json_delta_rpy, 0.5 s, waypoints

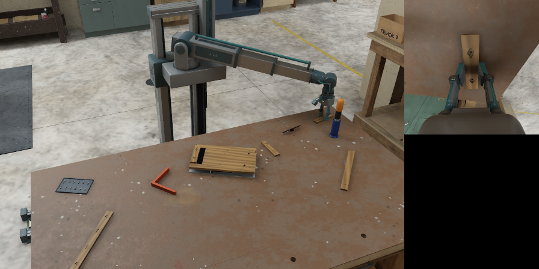R 552 651 18, 1 0 -100, -98 -22 -1, 28. Base. Camera 2113 -634 1209, -78 27 -56, 34 94 -2

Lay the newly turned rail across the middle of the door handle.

{"arm": {"position": {"x": 10.8, "y": -42.7, "z": 44.9}, "rotation": {"roll": 0.0, "pitch": 0.0, "yaw": -8.2}, "grip": 0.19}}
